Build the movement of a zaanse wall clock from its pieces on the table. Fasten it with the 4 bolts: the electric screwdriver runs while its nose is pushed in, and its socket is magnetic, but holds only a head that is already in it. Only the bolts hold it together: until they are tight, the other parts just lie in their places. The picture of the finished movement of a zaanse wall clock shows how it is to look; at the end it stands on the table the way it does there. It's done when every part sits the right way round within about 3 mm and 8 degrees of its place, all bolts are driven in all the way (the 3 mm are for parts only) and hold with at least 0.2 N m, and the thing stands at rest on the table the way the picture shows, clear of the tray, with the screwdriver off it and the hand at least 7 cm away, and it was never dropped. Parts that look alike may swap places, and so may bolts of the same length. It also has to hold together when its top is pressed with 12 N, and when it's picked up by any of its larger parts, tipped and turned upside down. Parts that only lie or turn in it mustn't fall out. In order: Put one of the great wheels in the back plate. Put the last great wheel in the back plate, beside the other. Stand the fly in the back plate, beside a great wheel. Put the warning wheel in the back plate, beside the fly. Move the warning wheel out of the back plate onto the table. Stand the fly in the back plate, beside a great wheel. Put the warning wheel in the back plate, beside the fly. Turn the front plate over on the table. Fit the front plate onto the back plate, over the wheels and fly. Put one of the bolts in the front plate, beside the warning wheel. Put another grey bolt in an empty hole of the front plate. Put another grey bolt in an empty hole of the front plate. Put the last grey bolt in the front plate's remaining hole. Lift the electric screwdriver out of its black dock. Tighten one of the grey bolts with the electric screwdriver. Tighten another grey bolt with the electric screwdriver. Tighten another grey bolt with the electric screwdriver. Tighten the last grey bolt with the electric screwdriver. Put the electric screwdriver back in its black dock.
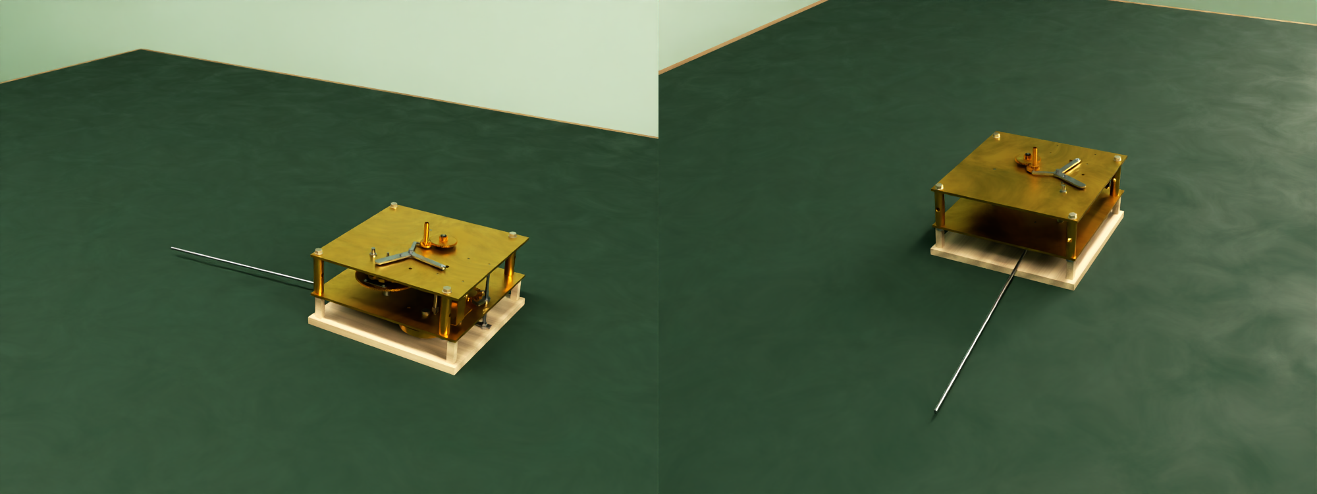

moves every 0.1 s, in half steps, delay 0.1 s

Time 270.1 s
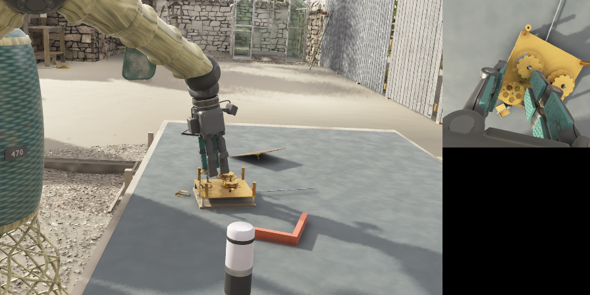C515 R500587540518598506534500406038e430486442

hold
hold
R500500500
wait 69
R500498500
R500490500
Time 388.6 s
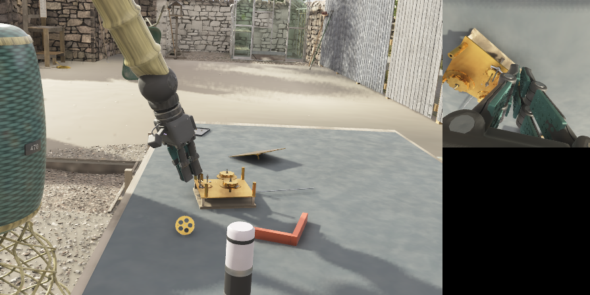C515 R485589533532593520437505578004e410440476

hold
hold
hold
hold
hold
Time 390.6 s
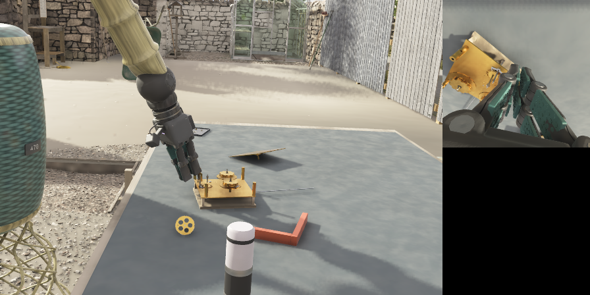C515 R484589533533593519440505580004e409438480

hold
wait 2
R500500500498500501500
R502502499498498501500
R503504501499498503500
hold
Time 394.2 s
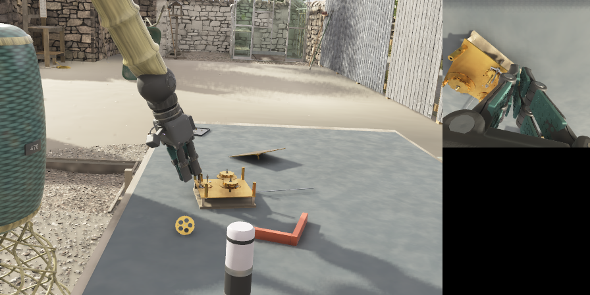C515 R484589533533593518440505580004e409439481

hold
hold
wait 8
R500502500500498500500
R502500499499496498500
hold
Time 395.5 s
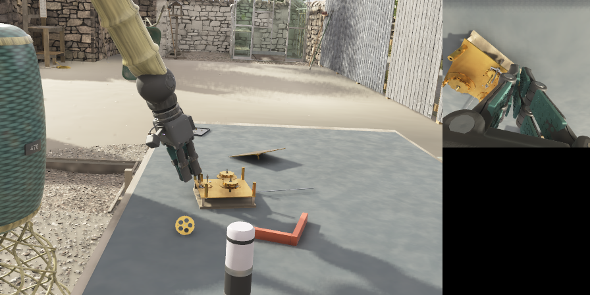C515 R484589533533592519440505579004e409438481

hold
hold
hold
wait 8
R500500500501500502500
R501500502
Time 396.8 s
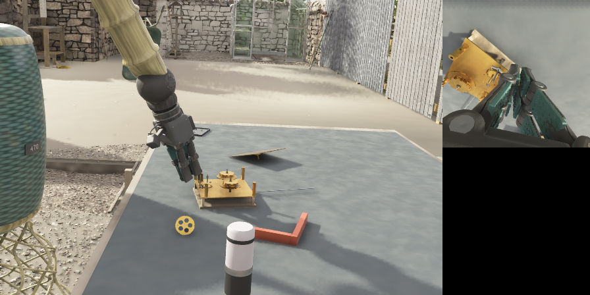C515 R485589533533592519439506579004e409438481

R503500501499500504500
hold
R502500499500500500500
hold
R500500500
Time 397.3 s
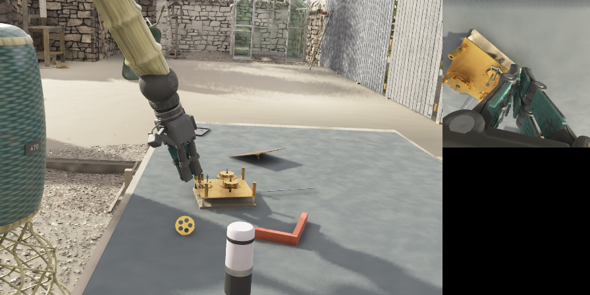C515 R485589534532593519439505579004e410440477

hold
hold
hold
hold
hold
hold
hold
hold
R500502500
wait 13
R500500500499504498500
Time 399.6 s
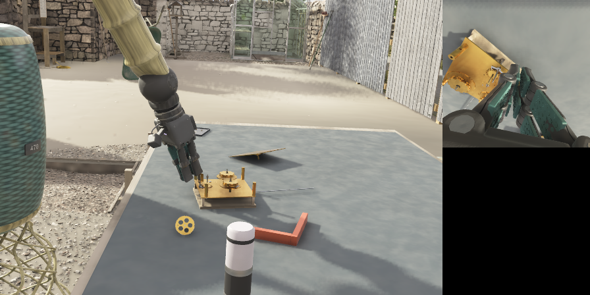C515 R485589533532593519439505579004e410439478

R499500498499506496500
hold
hold
hold
hold
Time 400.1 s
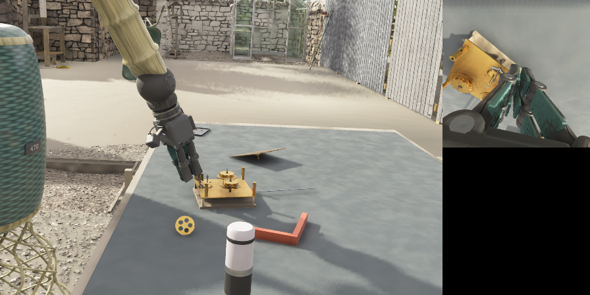C515 R485589533534592518441506581004e408438483

hold
hold
hold
hold
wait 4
R500500500500496500500
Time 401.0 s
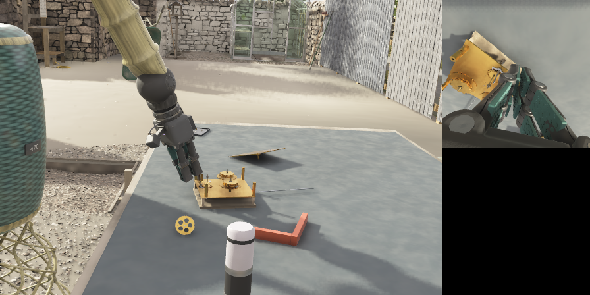C515 R485589533534592518441506580004e408438483

R499502498502492499500
hold
hold
hold
hold
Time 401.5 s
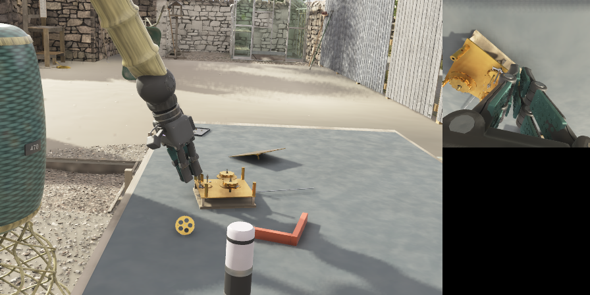C515 R485590533534592520438506578004e409439480

hold
hold
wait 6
R500500500499500503500
R500496500497500505500
R500496500497500505500
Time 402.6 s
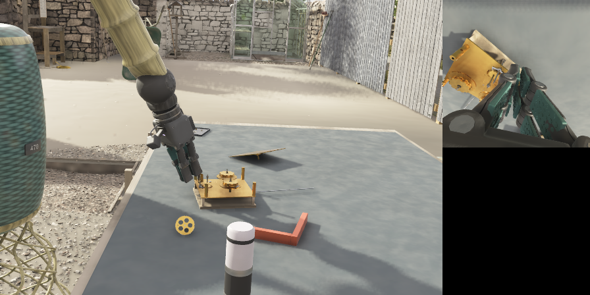C515 R485590533533592520438506578004e409439479

hold
hold
hold
hold
hold
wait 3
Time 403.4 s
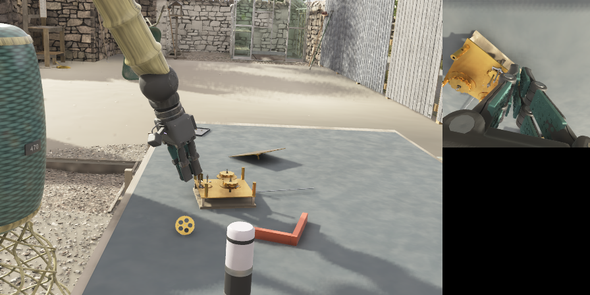C515 R485589533531593519438505578004e410440476

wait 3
R498502501499502498500
R499504503499504498500
R499502503499504498500
hold
hold
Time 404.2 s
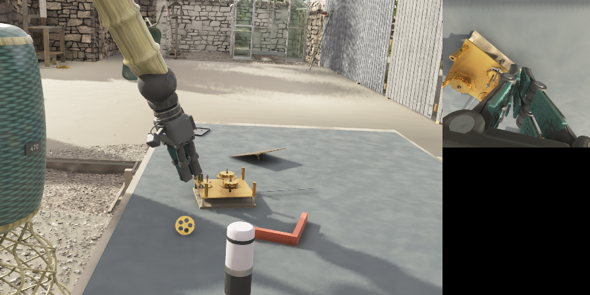C515 R485589533533593517440506580004e409438481

hold
hold
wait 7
R501500502
R503500503
R503498503502500499500
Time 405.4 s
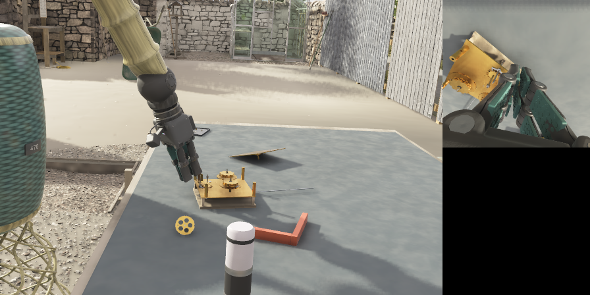C515 R485589533533593518440506580004e409438481

hold
hold
hold
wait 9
R500502500500502500500
R498504501501504497500
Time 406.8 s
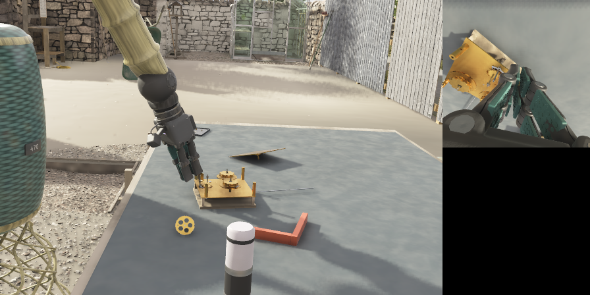C515 R485589533533593518440506580004e409438481

hold
hold
hold
hold
hold
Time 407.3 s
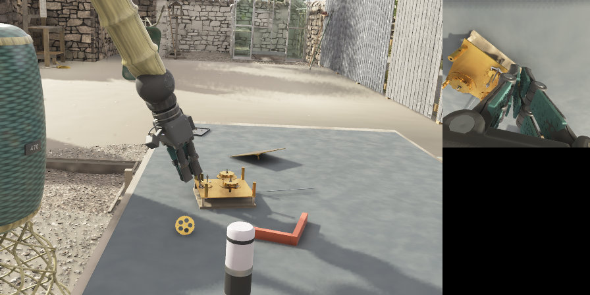C515 R485590533535592518442506581004e408438484

hold
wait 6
R497500499501496502500
R496498499501494502500
R497498499500496500500
hold
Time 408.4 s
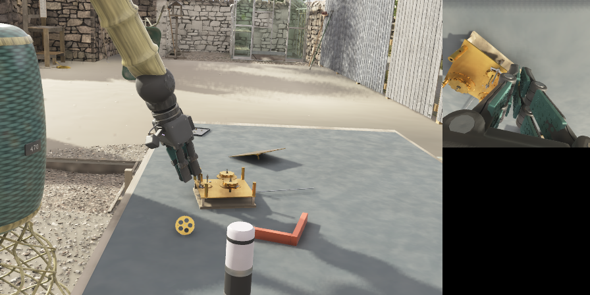C515 R484589533533592520439505579003e409438481

hold
hold
hold
R500498500
hold
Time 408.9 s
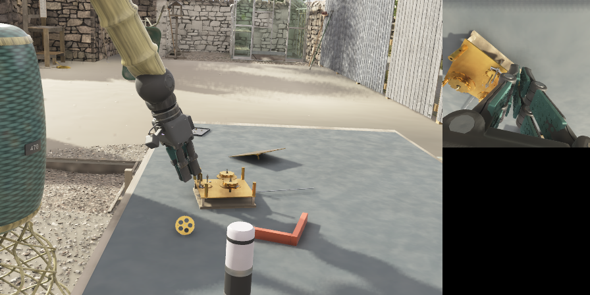C515 R484589533534592519439505579003e408438481

hold
hold
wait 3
R501502502498500501500
R499502503499502503500
hold
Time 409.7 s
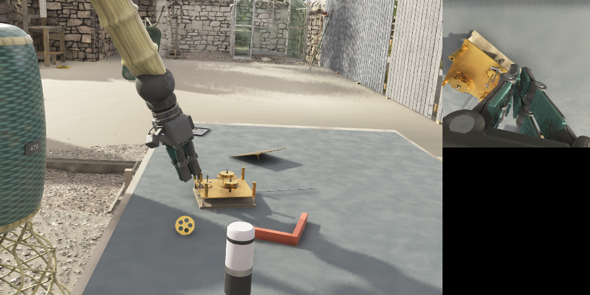C515 R484589533533592519439506579003e408438481

hold
hold
hold
hold
hold
hold
hold
hold
hold
hold
hold
R500502500
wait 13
R501500497
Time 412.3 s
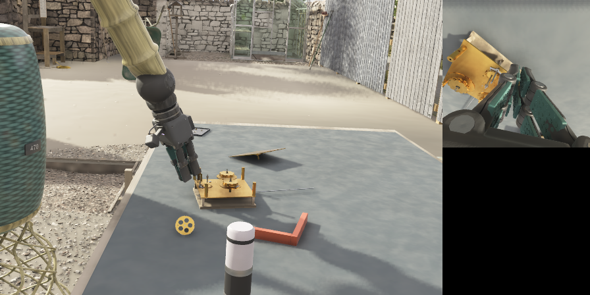C515 R484590533533592519440505580003e409438481

R505498496499496503500
R505498496
hold
hold
hold
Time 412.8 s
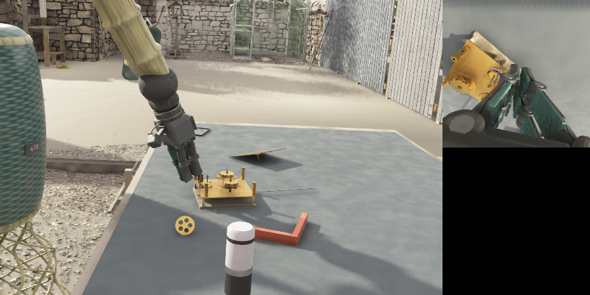C515 R485589533532593519438505579004e410440477

hold
hold
hold
hold
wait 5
R499502503500504500500
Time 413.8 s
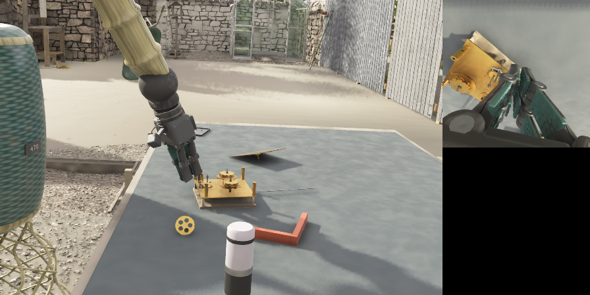C515 R485589533532593519438505579004e410439477

hold
R499502503500502500500
hold
hold
hold
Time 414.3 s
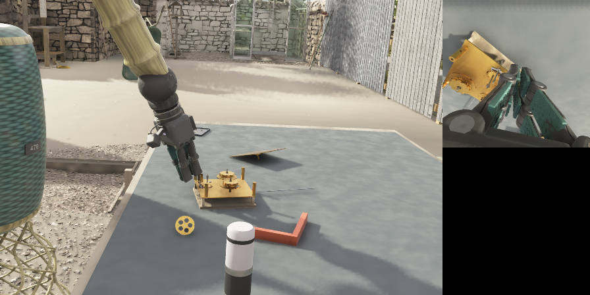C515 R485589533532593519440505580003e409439479

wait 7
R499500503
R499500504
R499498504499500498500
R499498503
hold
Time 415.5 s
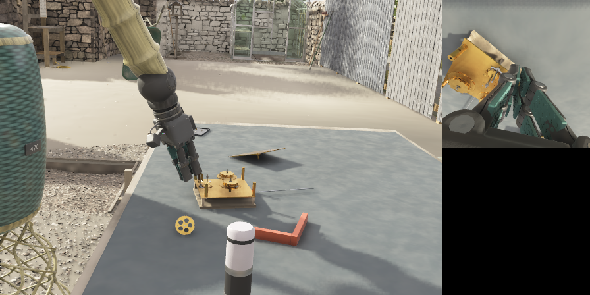C515 R484589534533593518440506580003e409439481

hold
hold
hold
hold
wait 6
R500502500501498502500
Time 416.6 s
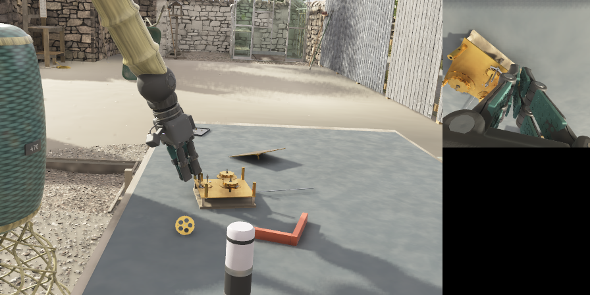C515 R484589534533593518440506580003e409438481

R502504499503496501500
R502504499
hold
hold
hold
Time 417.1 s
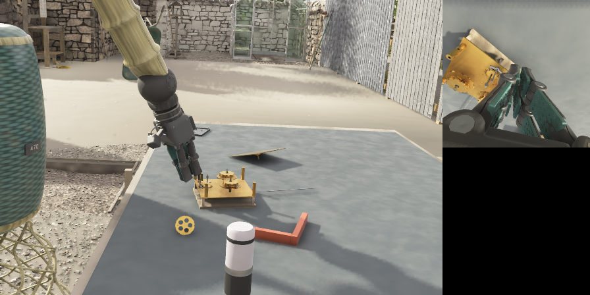C515 R485590534532592520439504579004e410439478

hold
hold
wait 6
R501500497497504499500
R501500497497506499500
R500498500497504499500
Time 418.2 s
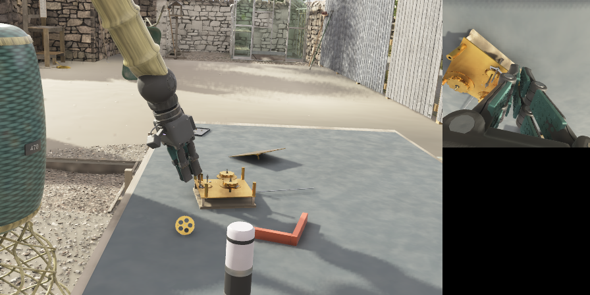C515 R485590533533592519440505580004e409439480

hold
hold
R500500500
hold
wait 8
R501502502501498502500
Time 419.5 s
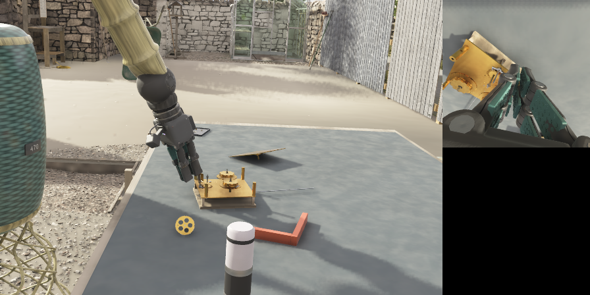C515 R485589533534592518441506581004e408438483

hold
hold
hold
hold
hold
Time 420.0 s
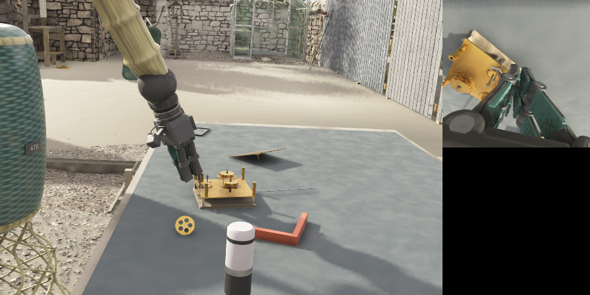C515 R485590533533593519440505580003e409439481

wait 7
R498500501
R496498499498502501500
R496498499
R498498501498500501500
hold
hold
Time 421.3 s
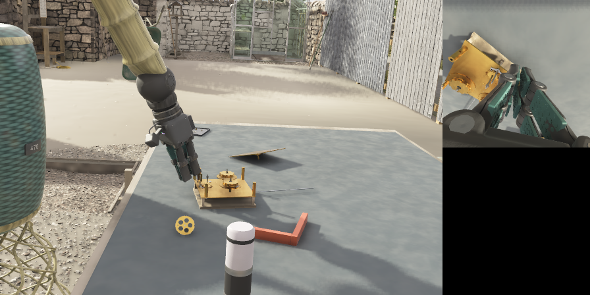C515 R484589533533593517441506580004e408438482

hold
hold
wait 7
R500502500500496500500
R500502500500494500500
hold
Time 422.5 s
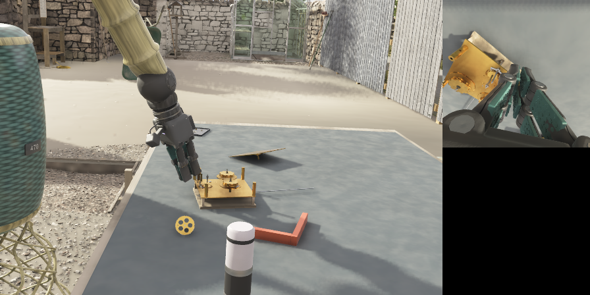C515 R484589533532593518439506579003e409438481

hold
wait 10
R500502500
hold
hold
hold
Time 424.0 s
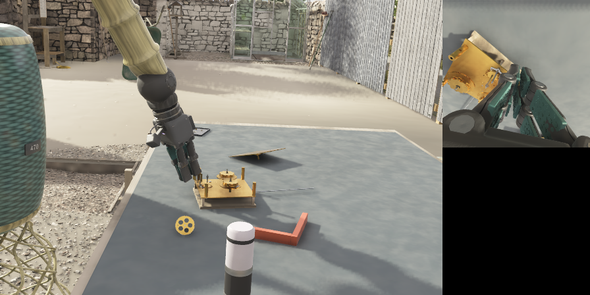C515 R484589533532593518439506579004e409439480

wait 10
R503500501
R503500503
R503498503
hold
hold
hold
hold
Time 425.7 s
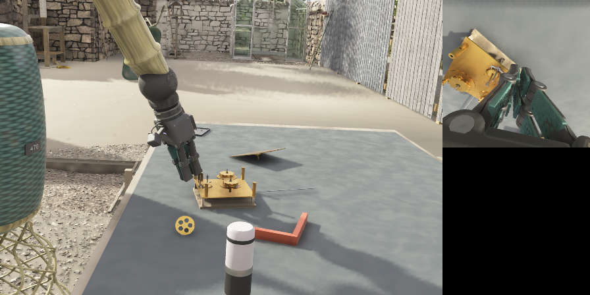C515 R485589534532593518439506579003e409439480

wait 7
R498502501502502499500
R498504501501506497500
hold
R499502503
hold
hold
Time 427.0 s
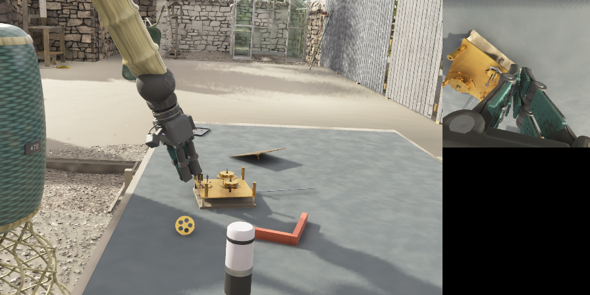C515 R485590534534592518441506580003e408438484

hold
hold
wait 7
R500500500
R500498500
hold
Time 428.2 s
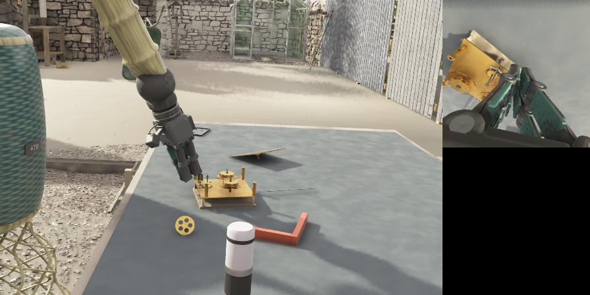C515 R485590534534592518441506580004e408438483

hold
hold
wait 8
R498500501500498500500
R500498500499496503500e508506474
R500498500499496503500
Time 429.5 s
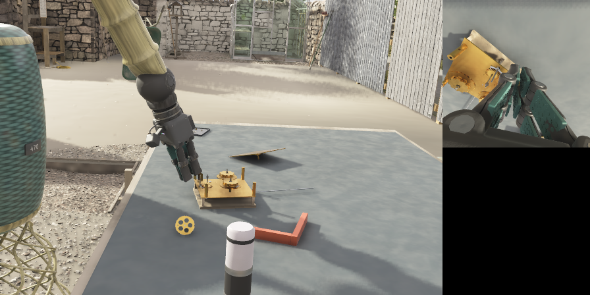C515 R484589534533593518440506580004e408438483

hold
hold
R500500500
hold
hold
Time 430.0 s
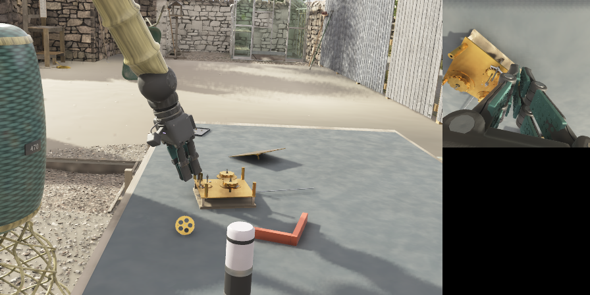C515 R484589534532593518439506579004e409439480

hold
hold
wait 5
R498502501502504499500
R499504503502506499500
R499502503
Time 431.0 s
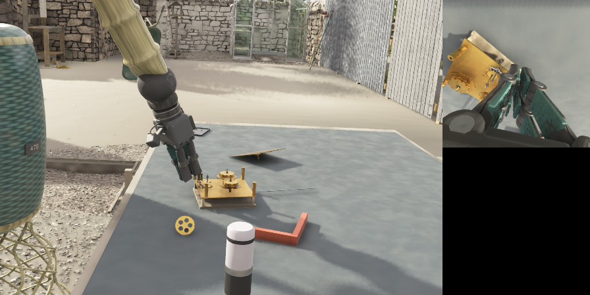C515 R484589534533593518440505580003e409439481

hold
hold
hold
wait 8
R501500497500498500500
R503498497500496500500
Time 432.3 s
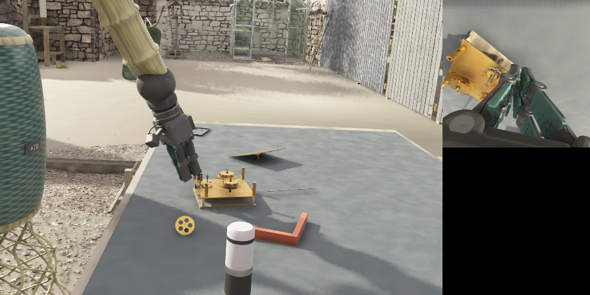C515 R484590534533593518441505581003e409438482

hold
hold
hold
hold
hold
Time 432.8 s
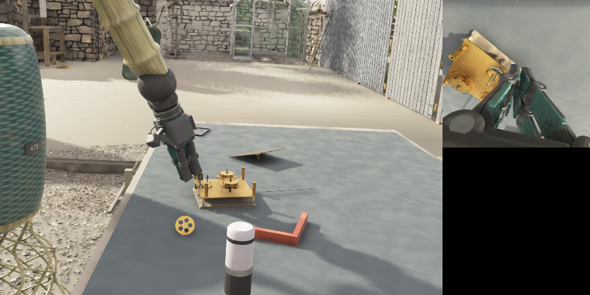C515 R485589533533593519440505579004e409439480

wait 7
R500502500498500501500
R500502500496500501500
hold
hold
hold
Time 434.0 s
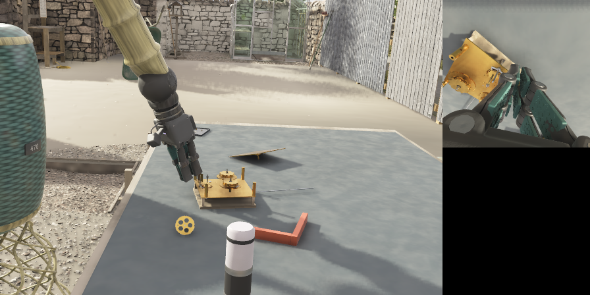C515 R485589533532593517440506579003e409439481

hold
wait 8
R500500500502500499500
R499500498504502499500
R501500496
hold
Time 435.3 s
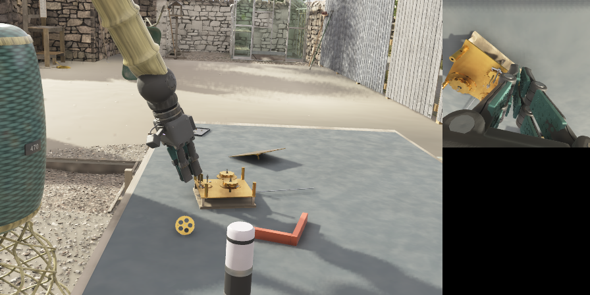C515 R485590533533593519440505580004e409438481

hold
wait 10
R499500503
R499502503501502497500
hold
hold
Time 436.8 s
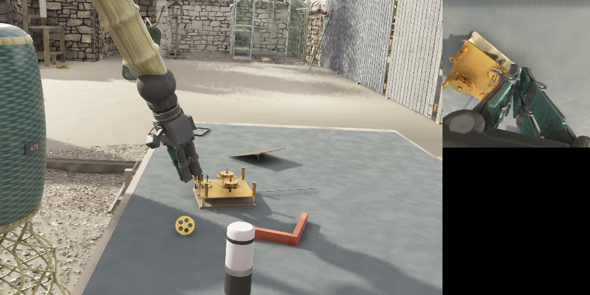C515 R485590533534592519441505580003e408438482

hold
hold
hold
hold
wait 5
R500500500498498501500
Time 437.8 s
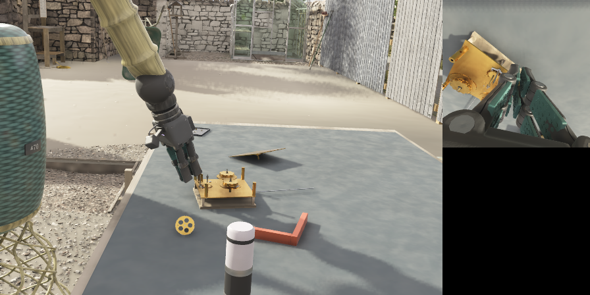C515 R485590533534592519441505581003e408438483

R500498500497494503500
R498496501497494503500
hold
hold
hold
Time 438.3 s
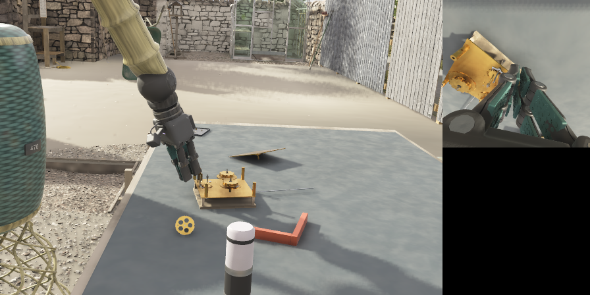C515 R484589533532593518438506578004e409439479

hold
hold
R500500500
hold
hold
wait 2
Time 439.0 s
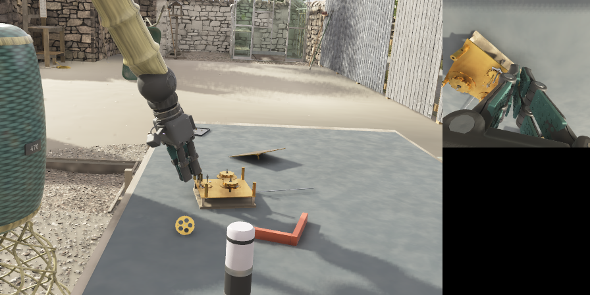C515 R484589533532593518438506578004e409439479

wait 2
R501502502501504502500
R501504502501506502500
hold
R498502501500502500500
hold
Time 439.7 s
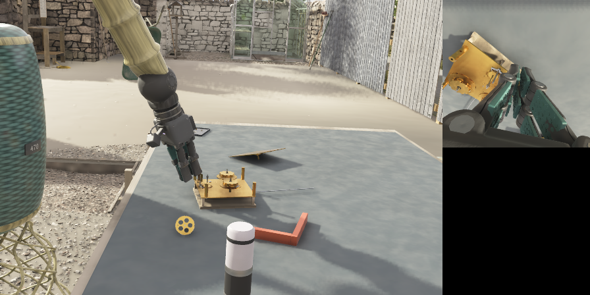C515 R485589533532593518440505580003e409439480

hold
hold
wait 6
R500500500
R503500501498498501500e507506483
R507498502498494501500
